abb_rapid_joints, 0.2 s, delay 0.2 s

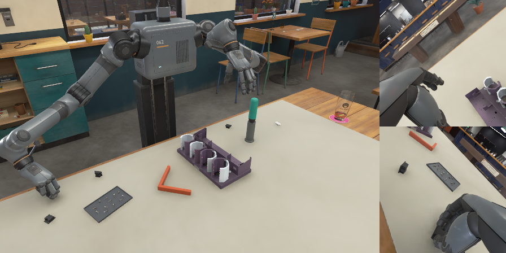R joints -14 44 39 70 79 -82 -79, 296 -661 16, 0 0 -100, 87 50 0, 15, tips 17 32 123, 25 63 124, 6 64 124, -14 43 56. L joints 47 43 -38 137 40 -112 71, 485 78 341, 0 0 -100, -100 0 0, 96, tips 17 13 122, 29 -106 123, 6 -107 125, -18 -107 121. Torso joints 678. Base. Camera 1192 -603 731, -72 47 -51, 55 84 -1
T_ROB_R: MoveAbsJ [-14.3,43.8,39.4,70.4,78.8,-81.6,-78.8], vmax, fine, tool0;
T_ROB_R: g_MoveTo 14.7;
T_ROB_R: Set_thumb [17.2,32.5,122.5];
T_ROB_R: Set_index [25.0,63.2,124.1];
T_ROB_R: Set_middle [5.6,64.0,124.3];
T_ROB_R: Set_ring [-13.6,42.7,56.2];
T_ROB_L: MoveAbsJ [47.1,43.0,-37.8,136.8,39.7,-111.9,70.8], vmax, fine, tool0;
T_ROB_L: g_MoveTo 96.0;
T_ROB_L: Set_thumb [16.9,12.6,122.0];
T_ROB_L: Set_index [29.1,-106.0,123.5];
T_ROB_L: Set_middle [5.6,-106.9,124.6];
T_ROB_L: Set_ring [-18.0,-107.0,121.0];
Set_torso [677.7];
Set_base [0.0,0.0,0.0];

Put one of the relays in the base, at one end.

T_ROB_R: MoveAbsJ [-15.3,43.9,40.1,72.4,79.0,-82.4,-77.6], vmax, fine, tool0;
T_ROB_R: g_MoveTo 0.3;
T_ROB_R: Set_thumb [17.8,39.3,120.6];
T_ROB_R: Set_index [25.0,59.6,123.9];
T_ROB_R: Set_middle [5.6,59.1,122.6];
T_ROB_R: Set_ring [-13.5,42.8,56.1];
T_ROB_L: MoveAbsJ [47.1,43.0,-37.7,136.8,39.7,-111.9,70.7], vmax, fine, tool0;
